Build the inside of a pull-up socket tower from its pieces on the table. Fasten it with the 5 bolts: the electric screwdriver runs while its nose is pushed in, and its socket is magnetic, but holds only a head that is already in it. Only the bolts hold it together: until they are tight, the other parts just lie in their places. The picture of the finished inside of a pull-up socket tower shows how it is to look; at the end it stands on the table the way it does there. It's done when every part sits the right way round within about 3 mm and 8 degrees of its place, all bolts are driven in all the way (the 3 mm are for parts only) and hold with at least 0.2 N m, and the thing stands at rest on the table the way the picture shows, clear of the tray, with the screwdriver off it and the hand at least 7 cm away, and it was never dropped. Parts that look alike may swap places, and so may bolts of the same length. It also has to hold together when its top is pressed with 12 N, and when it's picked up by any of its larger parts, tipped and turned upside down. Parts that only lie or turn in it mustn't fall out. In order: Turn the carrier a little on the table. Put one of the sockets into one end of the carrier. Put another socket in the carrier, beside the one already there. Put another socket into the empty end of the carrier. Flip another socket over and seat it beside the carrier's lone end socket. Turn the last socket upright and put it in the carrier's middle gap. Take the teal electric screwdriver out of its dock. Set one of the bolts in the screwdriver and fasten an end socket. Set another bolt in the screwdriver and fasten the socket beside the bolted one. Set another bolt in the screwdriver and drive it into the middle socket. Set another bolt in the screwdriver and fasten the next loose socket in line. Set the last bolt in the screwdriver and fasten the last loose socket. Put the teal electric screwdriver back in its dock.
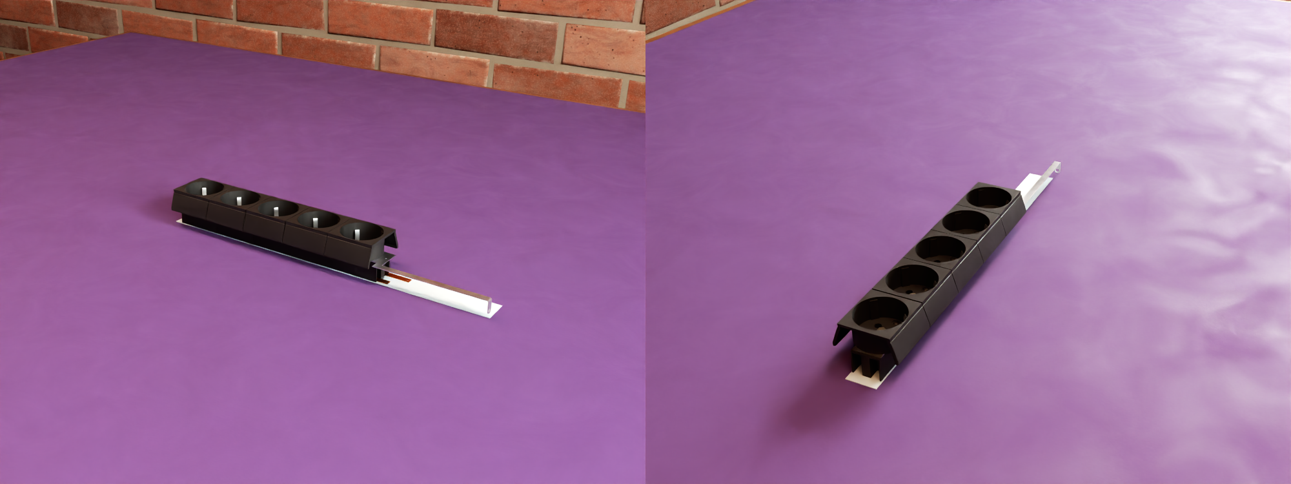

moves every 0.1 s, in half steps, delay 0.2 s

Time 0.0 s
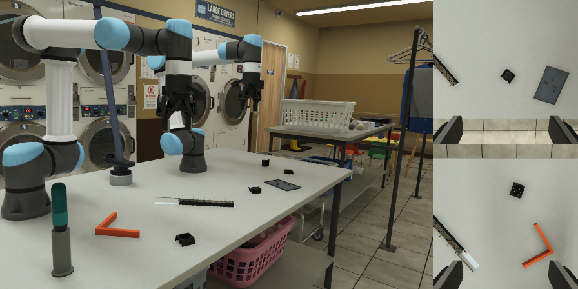C510 R473532483500600500438500422085 L537522590500600499562500578085

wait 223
R500500500500500500495
R502508507500498500500 L506506508500498500500
R505516518500494500495 L514514517500494500495
R508530536500488500500 L527524533500490500500
R512544550500484500494 L540534548500486500493
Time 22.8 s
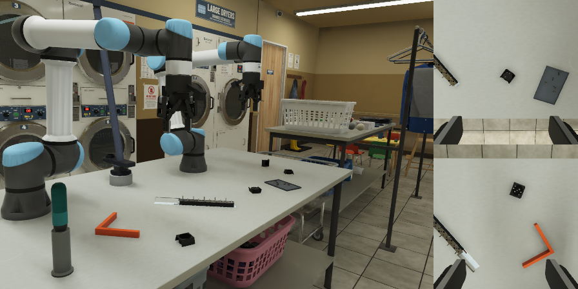C510 R474532483500600500438500421080 L538523591500600499562500579085

R516556563500480500500 L547542558500482500500
R518560570500478500495 L551546566500480500500
R520562573501478498500 L552548568501478498500
R520564573501476498495 L552550568501478498496
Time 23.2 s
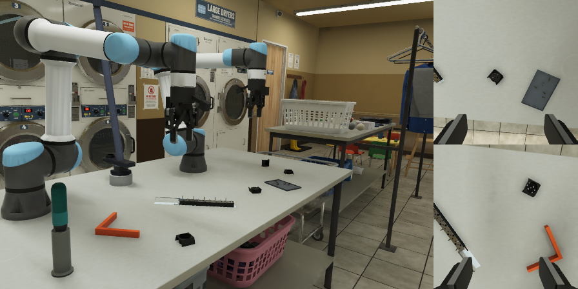C510 R476542494500600500448500415069 L546530601500600499553501585078

R519566575501476498500 L556552569501478498500
R520564573500478500494 L558552570502478499497
R521564573500476500500 L558550570502478499500
R522564572501476498494 L556550569501480498500
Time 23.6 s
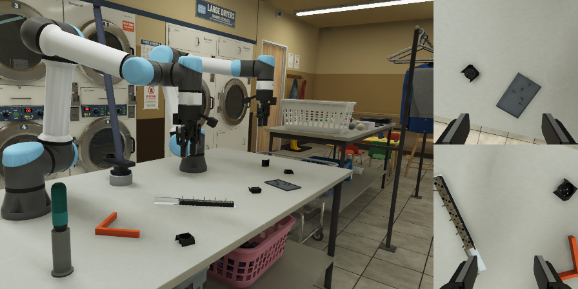C510 R480556510500600500464500407060 L557541616500600499539501592074

R520566573501476498500 L556552571501480498500
R520564573501476498500 L556552571501478498496
R517560568502478499500 L556552569502478499500
R515554559502482499500 L556552569502478499497
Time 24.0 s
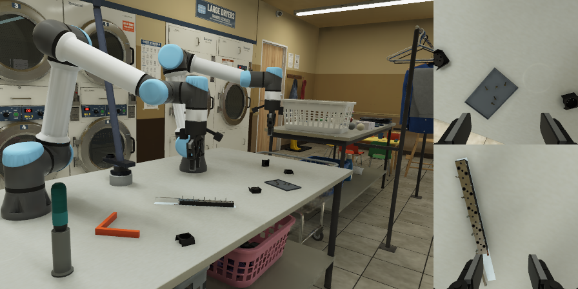C510 R485570525500600499481499402049 L570552631500600499524501597071

R512538543501488498500 L554550569501478498500
R508522528501492498500 L554550569501478498497
R504510514 L556550569502480499500
R501504504500498500500 L556552569502480499500
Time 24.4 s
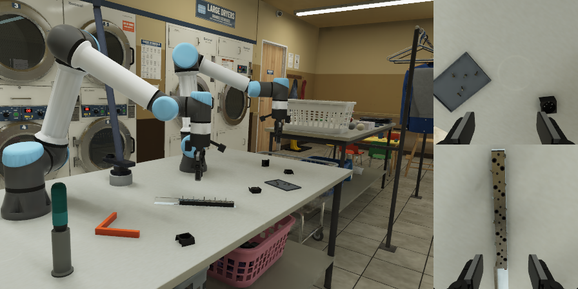C510 R488581538500600499494499400049 L582563647500600499507501600065

R500500500 L551548566501480498500
L546540556501482498500
L535530542501486498500
L522518525501492498500
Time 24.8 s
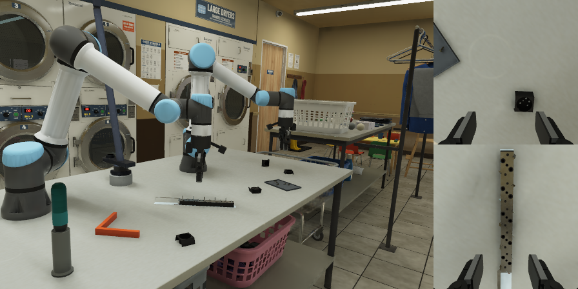C510 R488583540500600499497499400049 L593574662500600500492501600062

L511508512
hold
L502500501
hold
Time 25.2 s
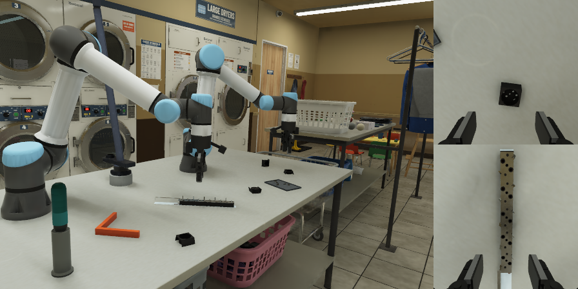C510 R488583540500600500497500400049 L598579668501600499485501599062

hold
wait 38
R500502500
R502512501
R504524499
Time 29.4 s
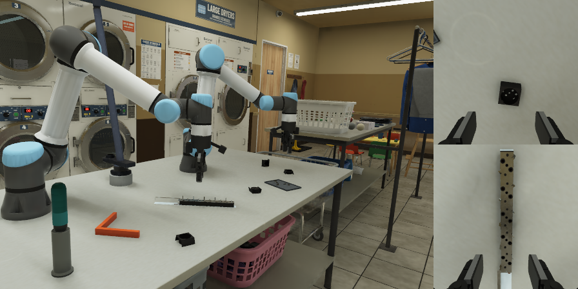C510 R488583540500600499497499400049 L599579668501600500485500599062

R509534499
R511538497
R507536496
R505526497
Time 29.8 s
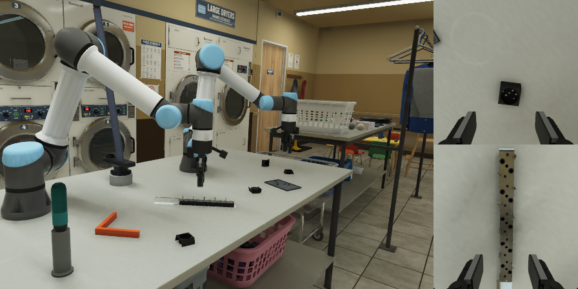C510 R490588540500600499497499400049 L599579668501600500485500599062

hold
R502504501
hold
hold
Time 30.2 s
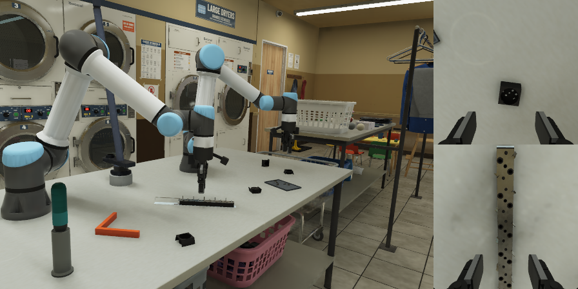C510 R491593539500600500497500400049 L599579668501600500485500599062

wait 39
R500502500500500500497
R500508500
R498520499500500500492
R498534499
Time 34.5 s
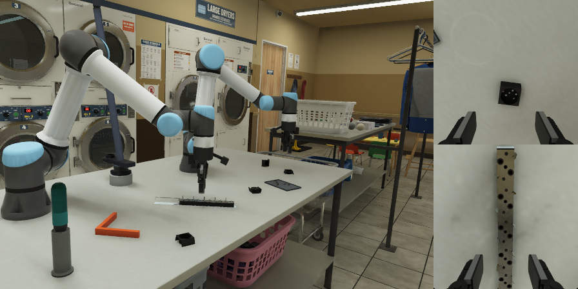C510 R491593539500600499497499400049 L599579668501600500485500599062

R498544499500500500493
R500540500
R500534500
R500522500
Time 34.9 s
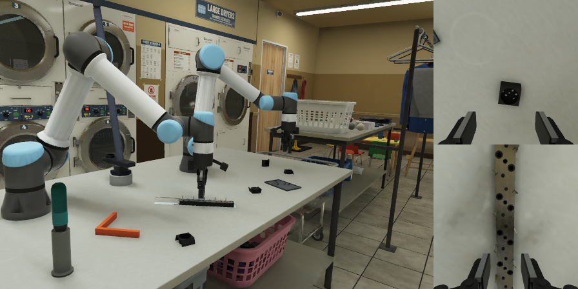C510 R491600539500600499497499400035 L599579668501600500485500599062

R500510500
hold
hold
R500500500500500500483
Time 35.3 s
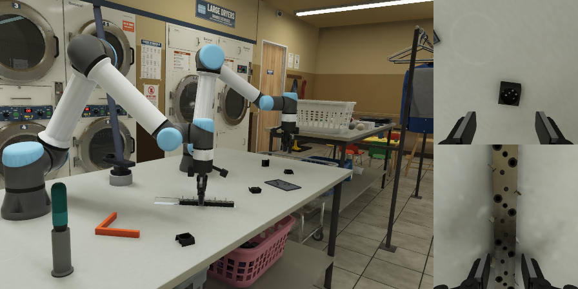C510 R491605539500600499497499400034 L599579668501600500485500599062

hold
hold
hold
hold
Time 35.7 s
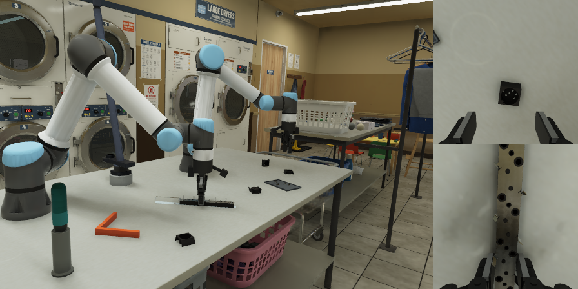C510 R491605539500600499497499400022 L599579668501600500485500599062

R500502500500500500494
hold
hold
hold
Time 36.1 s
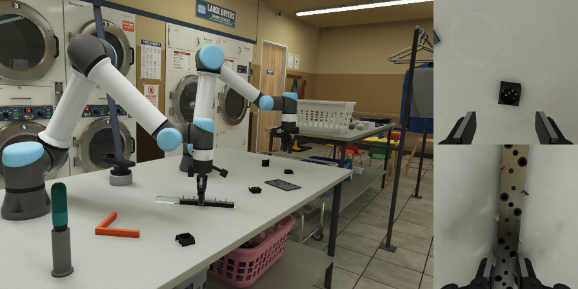C510 R491605539500600500497500400022 L599579668501600500485500599062

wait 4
R500500500
R500498500
R499494502500492500500
R501490504501482498500
R500492506500472500500
R500494508500460500500
R499496510500454500500
R496498511500450500500
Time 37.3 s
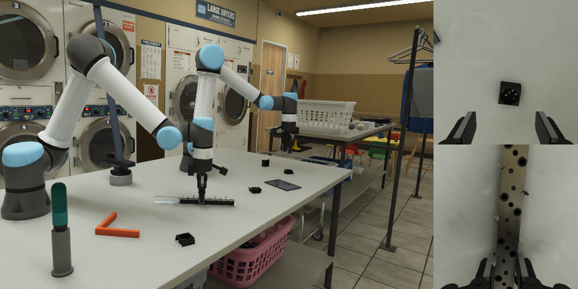C510 R491603540500600500509500400022 L599579668501600500485500599062

R495500509500452500500
R496500507500456500500
R496502507500464500500
R498504506500476500500
